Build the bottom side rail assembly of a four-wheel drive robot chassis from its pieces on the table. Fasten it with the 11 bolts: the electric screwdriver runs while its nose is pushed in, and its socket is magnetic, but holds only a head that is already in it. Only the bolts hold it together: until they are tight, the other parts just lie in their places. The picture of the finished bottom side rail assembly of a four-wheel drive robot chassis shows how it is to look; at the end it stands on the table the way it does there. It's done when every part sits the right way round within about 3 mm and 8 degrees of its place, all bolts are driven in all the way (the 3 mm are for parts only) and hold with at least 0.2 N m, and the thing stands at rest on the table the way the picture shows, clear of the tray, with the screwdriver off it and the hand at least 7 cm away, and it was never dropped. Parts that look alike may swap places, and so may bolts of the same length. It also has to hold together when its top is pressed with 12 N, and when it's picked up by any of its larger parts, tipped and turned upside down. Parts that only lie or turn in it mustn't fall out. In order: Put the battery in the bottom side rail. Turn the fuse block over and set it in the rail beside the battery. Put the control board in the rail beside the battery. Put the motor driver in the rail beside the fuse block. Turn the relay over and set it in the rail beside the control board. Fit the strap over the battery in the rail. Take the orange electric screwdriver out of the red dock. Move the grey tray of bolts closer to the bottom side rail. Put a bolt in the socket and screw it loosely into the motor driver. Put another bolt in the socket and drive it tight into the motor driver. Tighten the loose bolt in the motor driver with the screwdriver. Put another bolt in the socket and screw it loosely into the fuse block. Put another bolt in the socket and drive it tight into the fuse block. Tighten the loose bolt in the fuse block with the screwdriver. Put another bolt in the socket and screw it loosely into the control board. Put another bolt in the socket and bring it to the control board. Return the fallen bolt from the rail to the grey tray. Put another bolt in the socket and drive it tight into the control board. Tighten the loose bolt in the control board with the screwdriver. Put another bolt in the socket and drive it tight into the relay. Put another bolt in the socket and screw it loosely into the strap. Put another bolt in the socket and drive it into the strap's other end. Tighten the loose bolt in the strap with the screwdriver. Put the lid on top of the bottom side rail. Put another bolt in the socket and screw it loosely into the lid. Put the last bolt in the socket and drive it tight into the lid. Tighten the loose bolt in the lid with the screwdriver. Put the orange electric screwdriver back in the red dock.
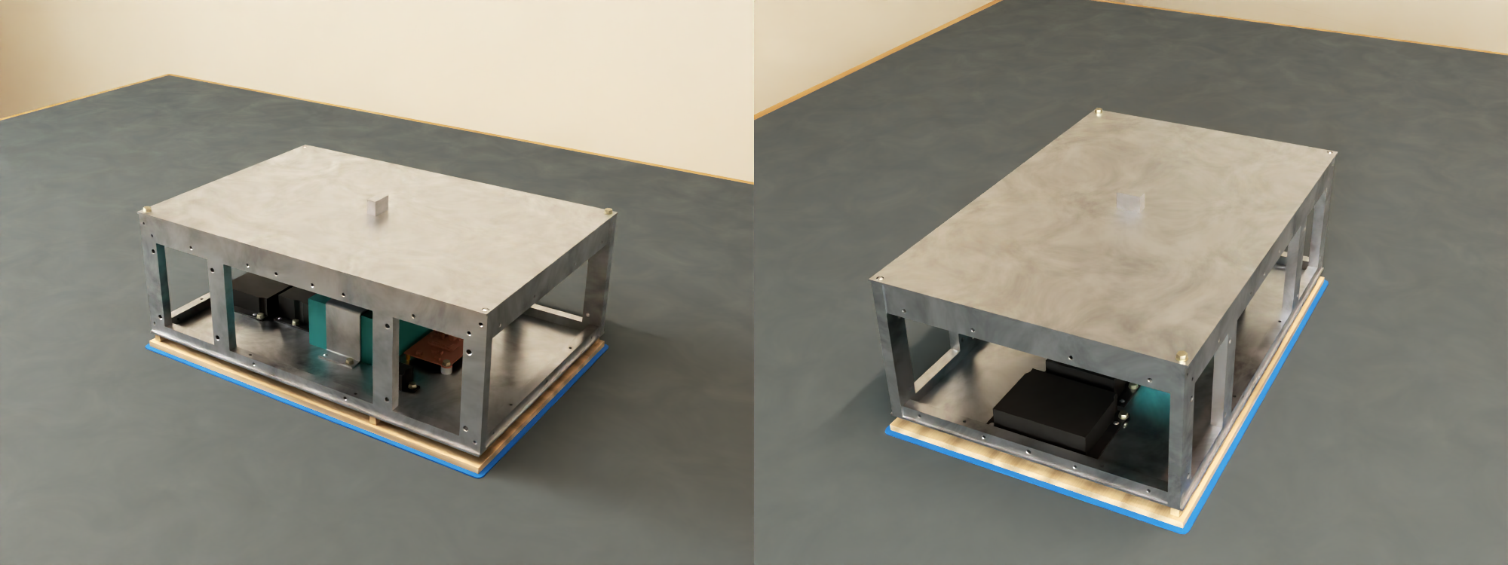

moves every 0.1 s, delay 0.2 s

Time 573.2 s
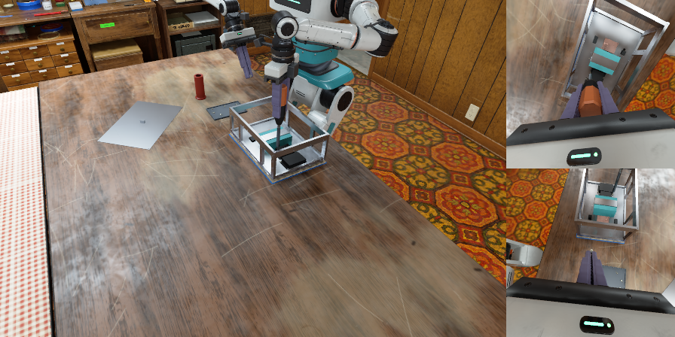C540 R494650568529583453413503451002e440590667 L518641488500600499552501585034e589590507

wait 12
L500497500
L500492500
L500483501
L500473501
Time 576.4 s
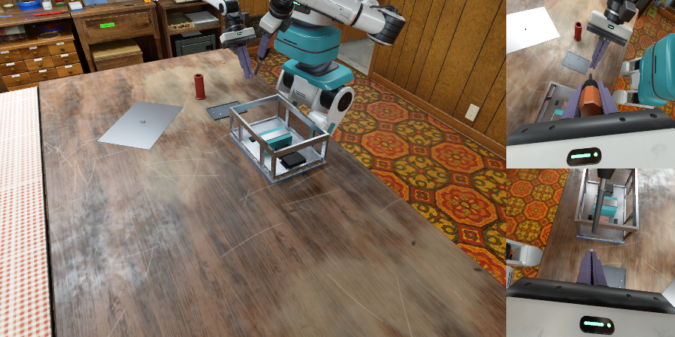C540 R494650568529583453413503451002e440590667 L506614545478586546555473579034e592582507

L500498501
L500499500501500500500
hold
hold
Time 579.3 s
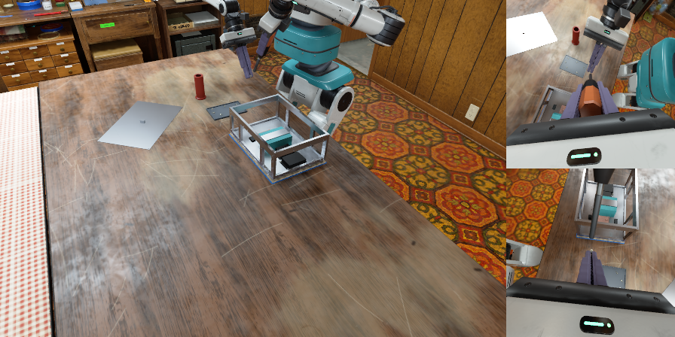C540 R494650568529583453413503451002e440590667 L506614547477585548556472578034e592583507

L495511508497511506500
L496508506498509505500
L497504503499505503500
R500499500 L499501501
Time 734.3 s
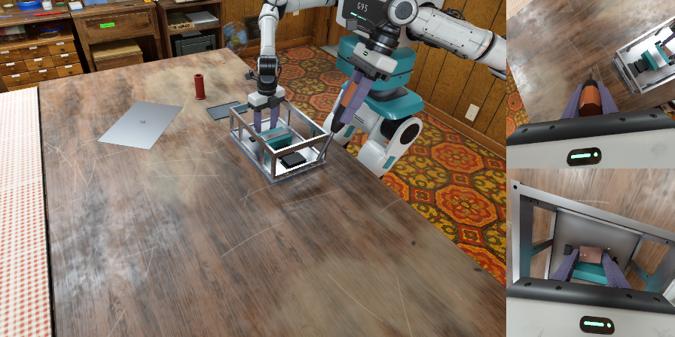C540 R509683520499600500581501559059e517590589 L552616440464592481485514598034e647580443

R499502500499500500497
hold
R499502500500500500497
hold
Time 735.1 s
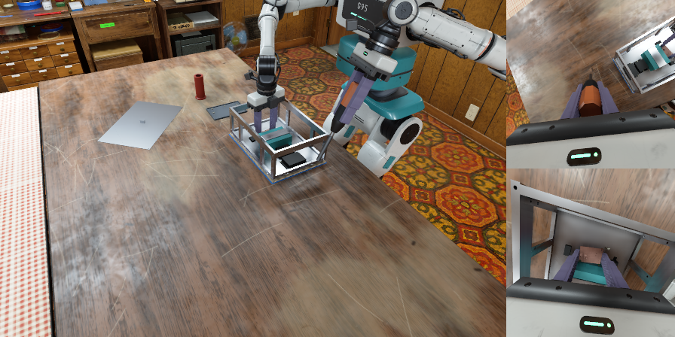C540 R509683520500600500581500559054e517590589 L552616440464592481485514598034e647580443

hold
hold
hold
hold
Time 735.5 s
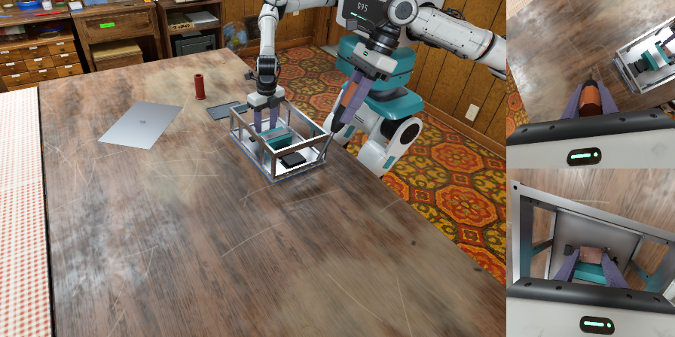C540 R509683520500600500581500559054e517590589 L552616440464592481485514598034e647580443

hold
hold
hold
hold
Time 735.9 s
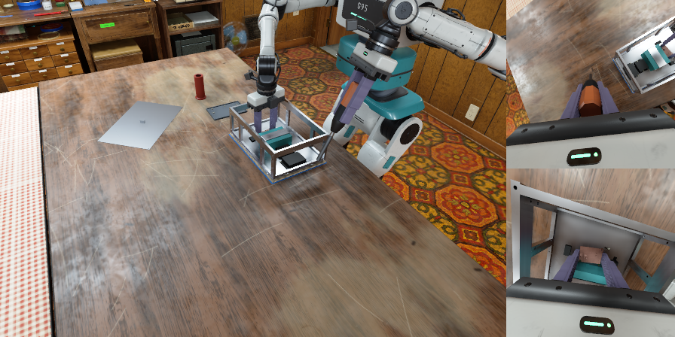C540 R509683520500600500581500559054e517590589 L552616440464592481485514598034e647580443

hold
hold
hold
hold
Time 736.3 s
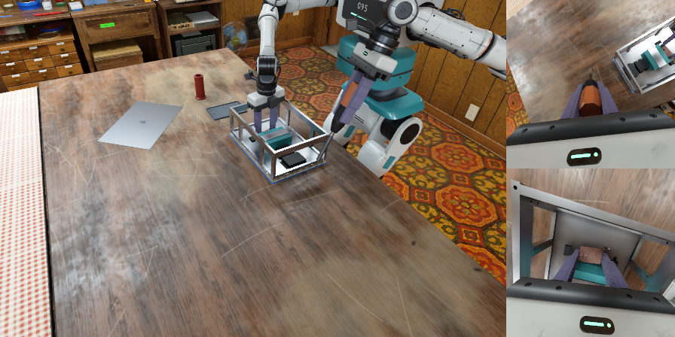C540 R509683520500600500581500559054e517590589 L552616440464592481485514598034e647580443

hold
hold
hold
hold
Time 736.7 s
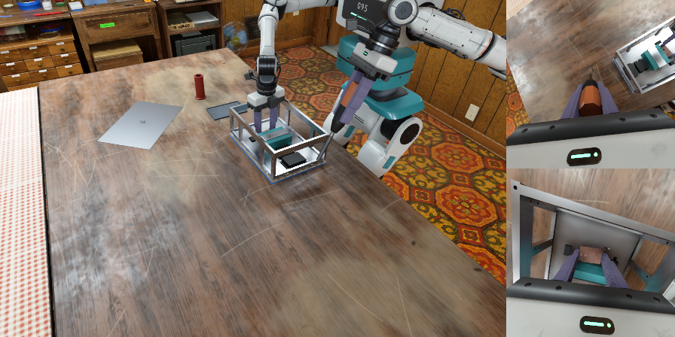C540 R509683520500600500581500559054e517590589 L552616440464592481485514598034e647580443

hold
hold
hold
hold
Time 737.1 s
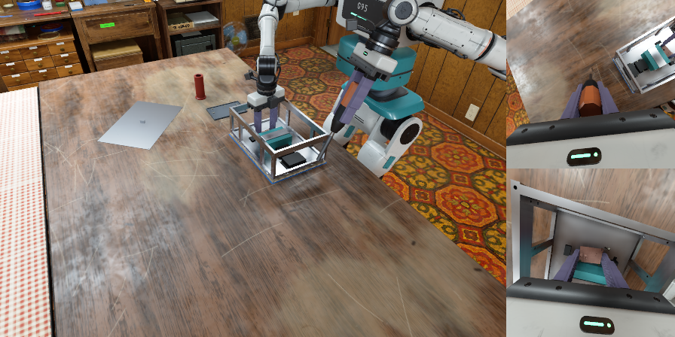C540 R509683520500600500581500559054e517590589 L552616440464592481485514598034e647580443

hold
hold
hold
hold
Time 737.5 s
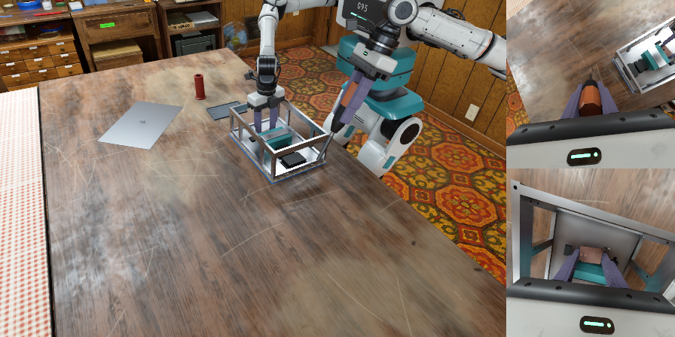C540 R509683520500600500581500559054e517590589 L552616440464592481485514598034e647580443

hold
hold
hold
hold
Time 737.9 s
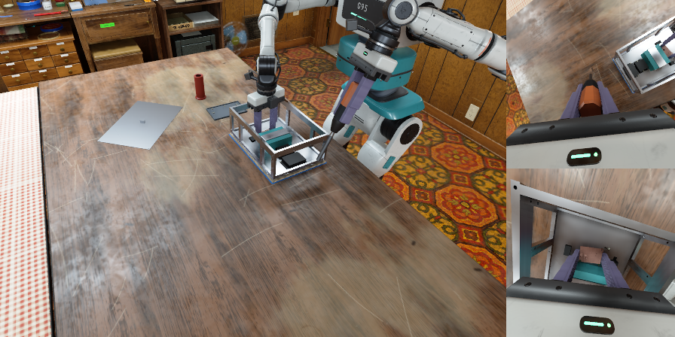C540 R509683520500600500581500559054e517590589 L552616440464592481485514598034e647580443

hold
hold
hold
hold
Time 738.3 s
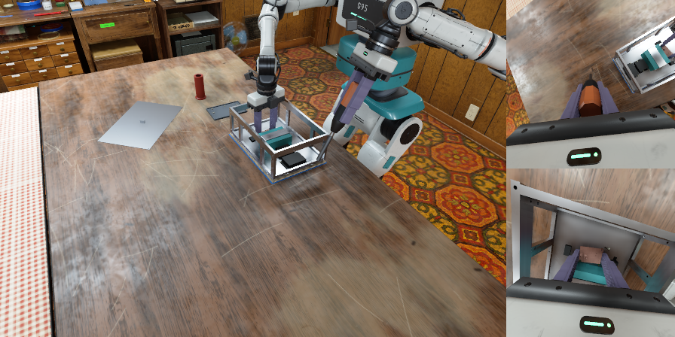C540 R509683520500600500581500559054e517590589 L552616440464592481485514598034e647580443

hold
hold
hold
hold
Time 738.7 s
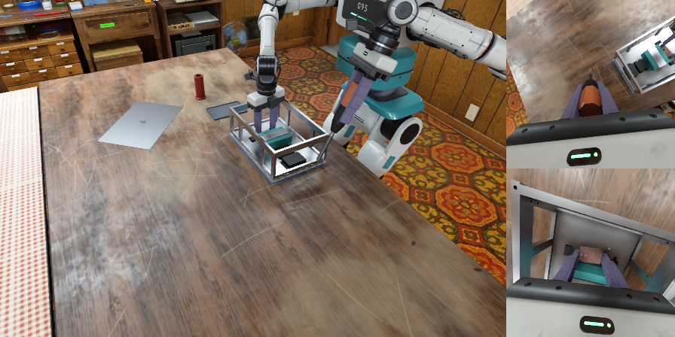C540 R509683520500600500581500559054e517590589 L552616440464592481485514598034e647580443

hold
R500501501
hold
R500500500
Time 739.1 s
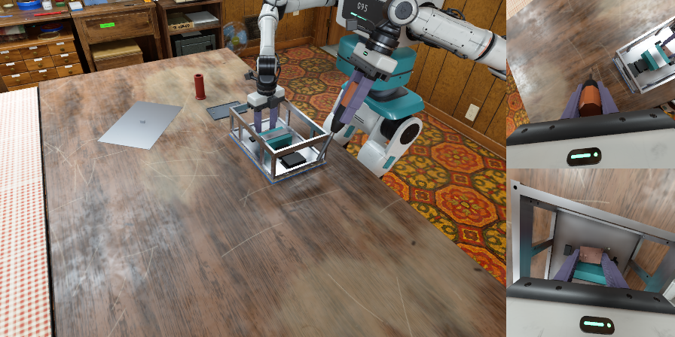C540 R509683520500600500581500559054e517590589 L552616440464592481485514598034e647580443

R500499500
hold
hold
R500499500500501500500
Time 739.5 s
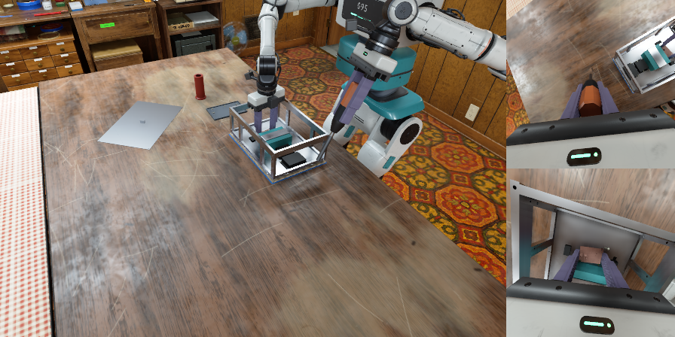C540 R509683520500600500581500559054e517590589 L552616440464592481485514598034e647580443

R500499500500502500500
R500500500500502500500
R501500500500503500500
R501500500500503501500
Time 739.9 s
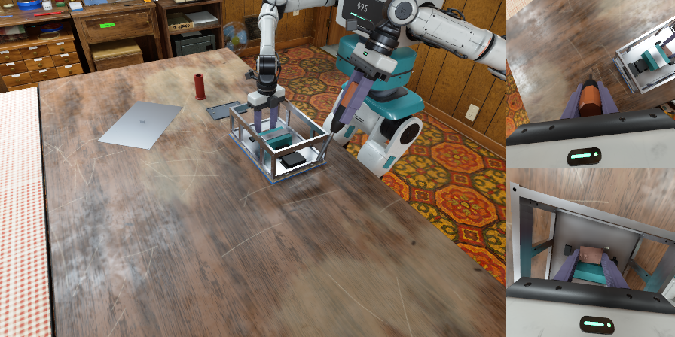C540 R509683520500600500582500558054e516590589 L552616440464592481485514598034e647580443

R501500500500503501500
R500500500500503500500
R500500500499503500500
R501500500500503500500
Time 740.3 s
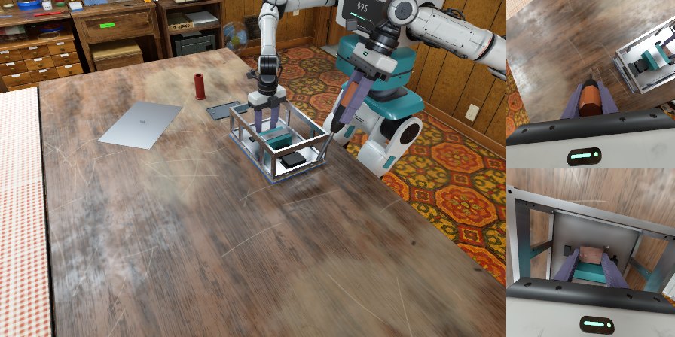C540 R510683519499600500584501554054e517590589 L552616440464592481485514598034e647580443

R501499500500503500500
R500500500500503500500
R500500500500503500500
hold
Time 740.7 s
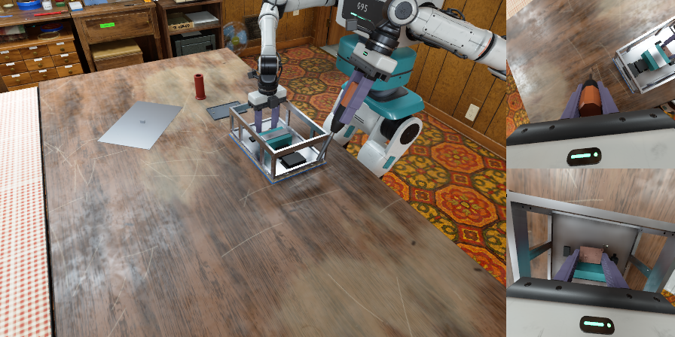C540 R510682519499600500586501550054e516590589 L552616440464592481485514598034e647580443

R500500500500501500500
hold
hold
hold
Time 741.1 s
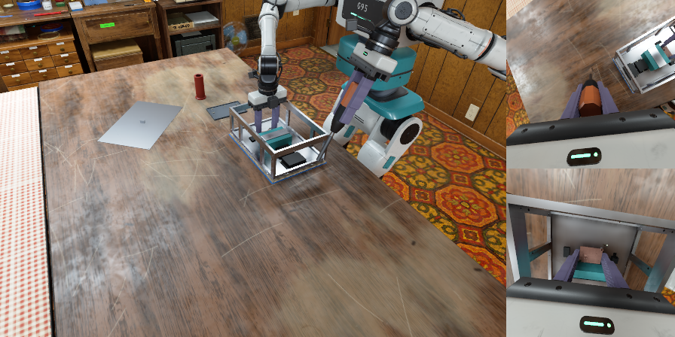C540 R510683519499600500588501548054e517590589 L552616440464592481485514598034e647580443

hold
hold
hold
hold
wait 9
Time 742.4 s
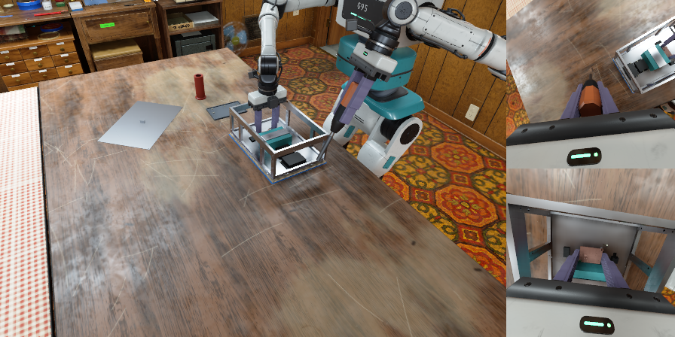C540 R510683519499600500588501548054e517590589 L552616440464592481485514598034e647580443

hold
hold
hold
hold
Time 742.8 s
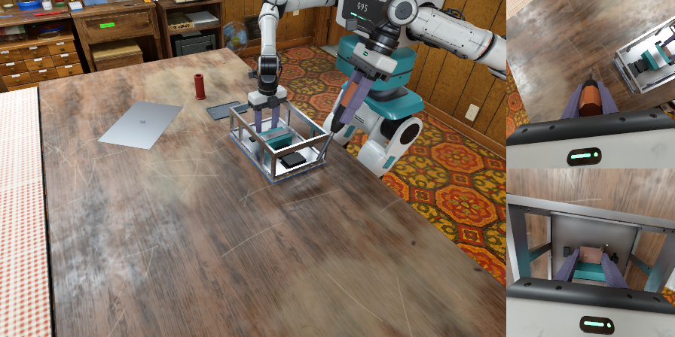C540 R510683519499600500588501548054e517590589 L552616440464592481485514598034e647580443

hold
hold
hold
hold
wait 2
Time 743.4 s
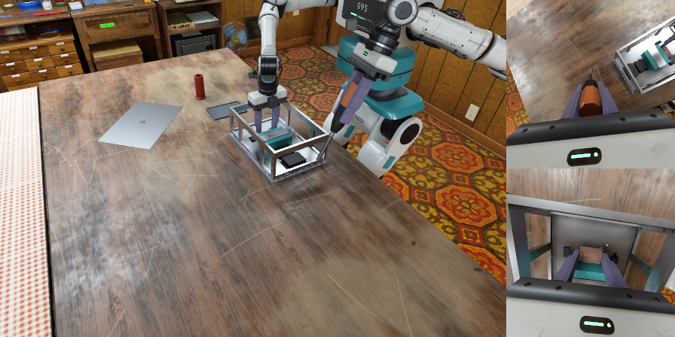C540 R510683519499600500588501548054e517590589 L552616440464592481485514598034e647580443

hold
hold
hold
hold
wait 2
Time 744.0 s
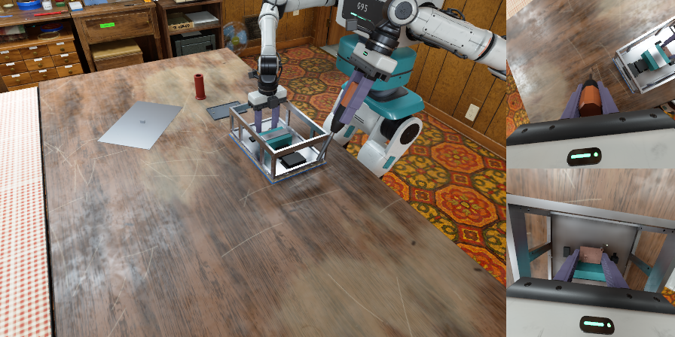C540 R510683519499600500588501548054e517590589 L552616440464592481485514598034e647580443

hold
hold
hold
hold
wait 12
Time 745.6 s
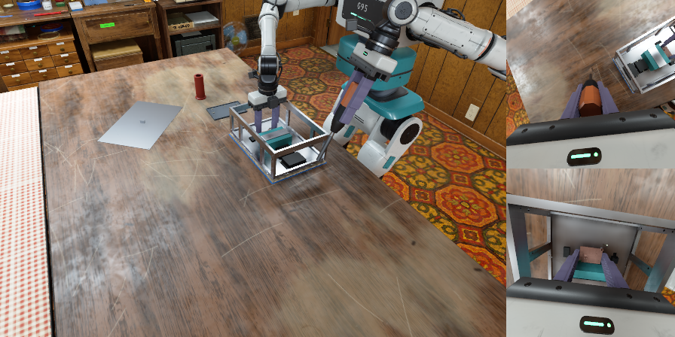C540 R510683519499600500588501548054e517590589 L552616440464592481485514598034e647580443

hold
hold
hold
hold
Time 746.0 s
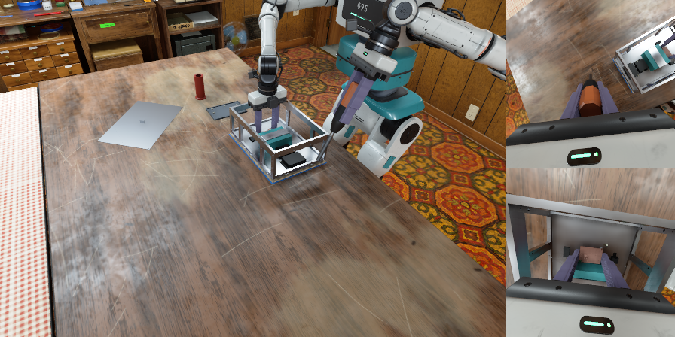C540 R510683519499600500588501548054e517590589 L552616440464592481485514598034e647580443

hold
hold
R500501500
hold
R500502500
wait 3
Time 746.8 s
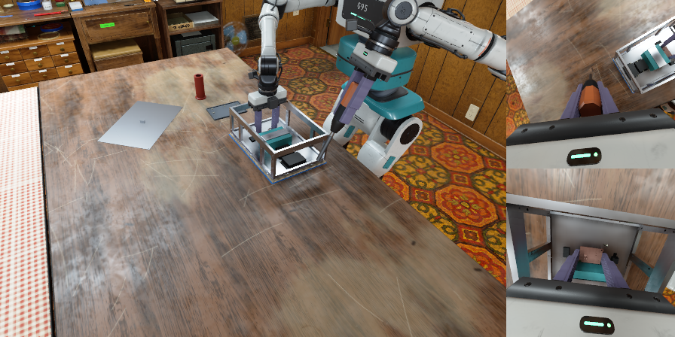C540 R510683519499600500588501548054e517590589 L552616440464592481485514598034e647580443

R500501500
hold
hold
hold
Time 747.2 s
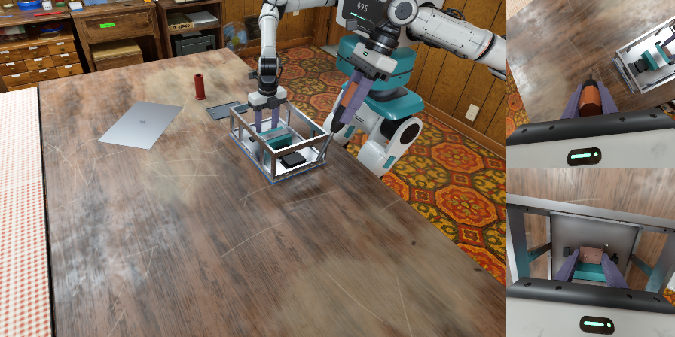C540 R510683519499600500588501548054e517590589 L552616440464592481485514598034e647580443

hold
hold
hold
hold
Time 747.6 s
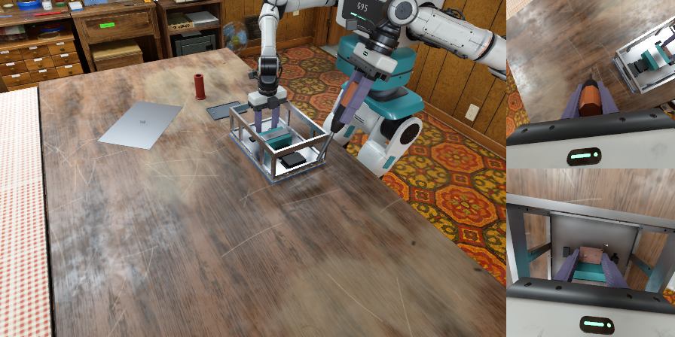C540 R510683519499600500588501548054e517590589 L552616440464592481485514598034e647580443

R500501500500500500496
R500501500500500500509
R500501500500500500515
hold
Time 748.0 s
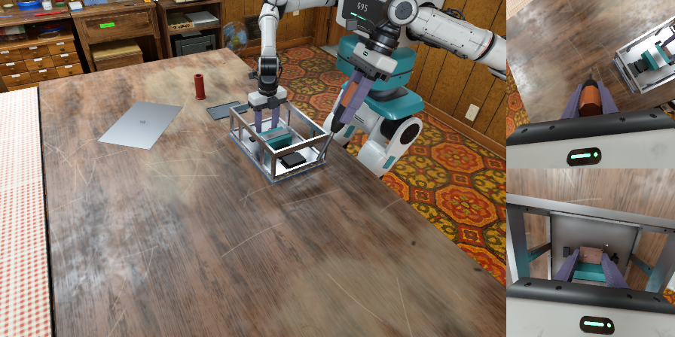C540 R510683519499600500588501548054e517590589 L552616440464592481485514598034e647580443

R500501500500500500508
hold
R501499500500500500497
hold
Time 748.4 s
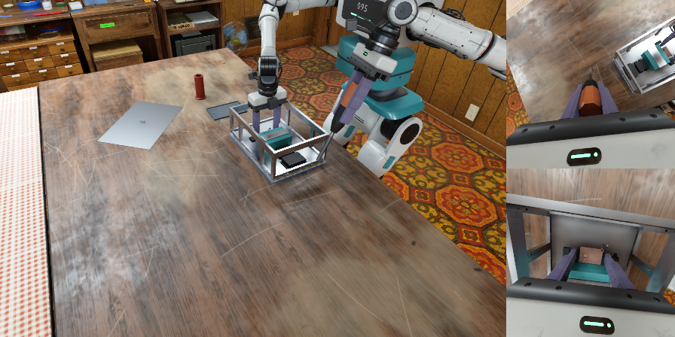C540 R510684519499600500588501548069e517590589 L552616440464592481485514598034e647580443

hold
R500500500
hold
R500500500500500500497
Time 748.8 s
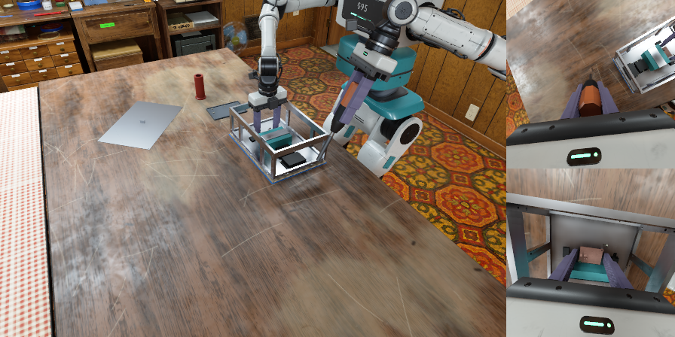C540 R510683519499600500588501548066e517590589 L552616440464592481485514598034e647580443

hold
hold
hold
hold
hold
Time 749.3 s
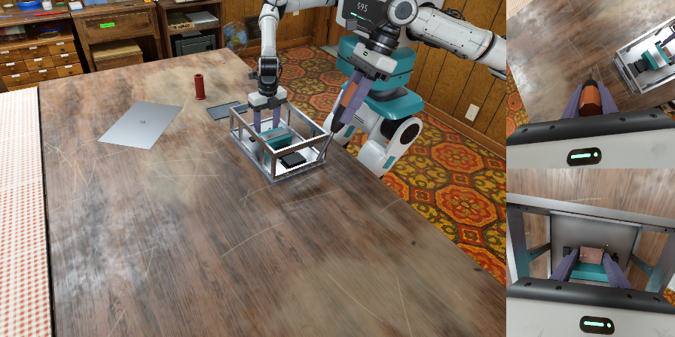C540 R510683519499600500588501548063e517590589 L552616440464592481485514598034e647580443

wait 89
R500496500
R500491500500500500495
R500488501500496500500
R501488503500490500483
R502492505500481499500
R503497507500472498488
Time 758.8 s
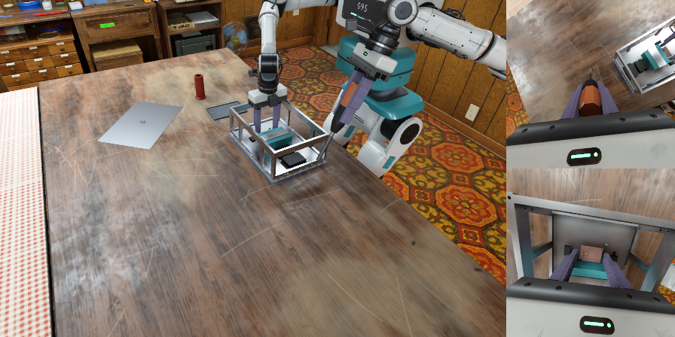C540 R510680519499600500587501550063e516588589 L552616440464592481485514598034e647580443

R504500508501468498500
R504500509501467499488
R504499509500467499500
R504499509500466498488
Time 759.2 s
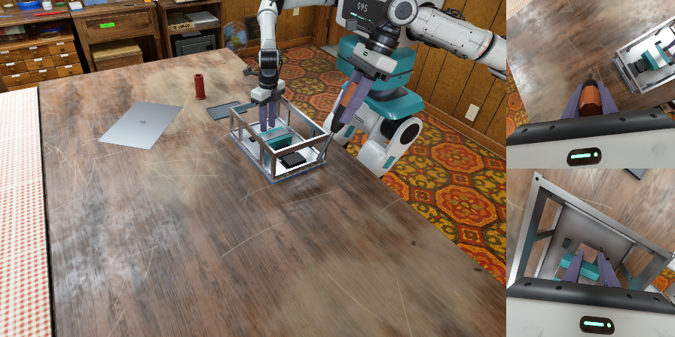C540 R511678522501600500562499578035e515587592 L552616440464592481485514598034e647580443

R504499508500466498500
R504500508500467498500
R504500508499467498500
R504500508499467498500
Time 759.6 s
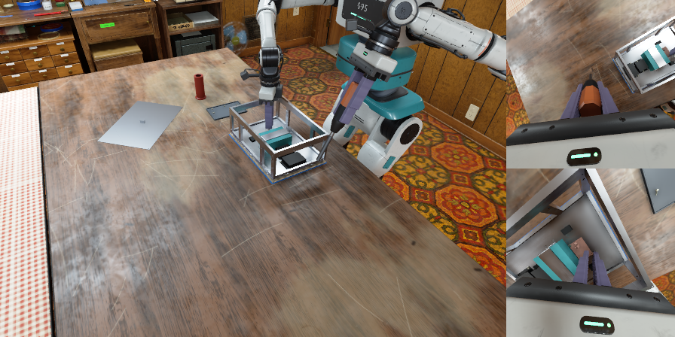C540 R513678526503600502516498599011e513588595 L552616440464592481485514598034e647580443

R504499508499468498500
R503499508500469498500
R503500507500476498500
R503500504500484498500
